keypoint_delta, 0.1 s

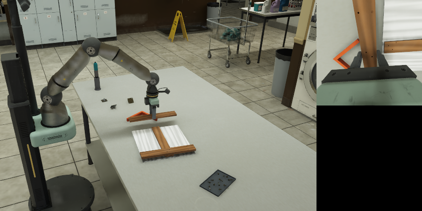R -28 855 1562, 1 100 0, 28 0 -96, 43. Base. Camera 919, 0 45 89, 100 0 0

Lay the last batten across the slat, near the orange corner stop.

R500507498503500490496500509
